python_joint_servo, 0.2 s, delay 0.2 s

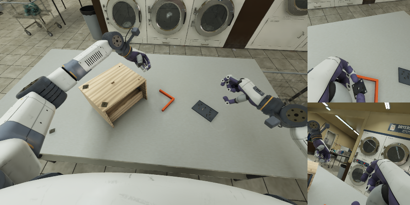R joints -12 56 7 119 111 -28 -37, 492 -249 311, 41 62 -67, 66 31 69, 27, tips 16 18 106, 16 76 108, 6 44 74, -10 40 66, -21 39 60. L joints 66 31 -60 73 85 -65 39, 649 76 273, -35 -58 -73, -93 18 31, 13, tips 17 -28 106, 17 -66 107, 6 -44 67, -10 -42 59, -22 -40 54. Torso joints 771. Base. Camera 122 6 712, 58 5 -81, 9 -100 0
right.servo_j([-0.209, 0.973, 0.120, 2.078, 1.940, -0.493, -0.646])
right.gripper.move(0.027)
right.move_thumb(0.016, 0.018, 0.106)
right.move_index(0.016, 0.076, 0.108)
right.move_middle(0.006, 0.044, 0.074)
right.move_ring(-0.010, 0.040, 0.066)
right.move_little(-0.021, 0.039, 0.060)
left.servo_j([1.144, 0.538, -1.041, 1.272, 1.488, -1.135, 0.689])
left.gripper.move(0.013)
left.move_thumb(0.017, -0.028, 0.106)
left.move_index(0.017, -0.066, 0.107)
left.move_middle(0.006, -0.044, 0.067)
left.move_ring(-0.010, -0.042, 0.059)
left.move_little(-0.022, -0.040, 0.054)
torso.move(0.771)
base.move(0.000, 0.000, 0.000)

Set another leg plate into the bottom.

right.servo_j([-0.207, 1.333, 0.076, 2.101, 1.788, -0.484, -0.325])
right.gripper.move(0.028)
right.move_little(-0.021, 0.039, 0.059)
left.servo_j([1.205, 0.581, -1.102, 1.207, 1.296, -1.128, 0.597])
left.gripper.move(0.010)
left.move_thumb(0.017, -0.029, 0.106)
left.move_index(0.017, -0.065, 0.107)
left.move_middle(0.006, -0.044, 0.066)
left.move_ring(-0.010, -0.042, 0.058)
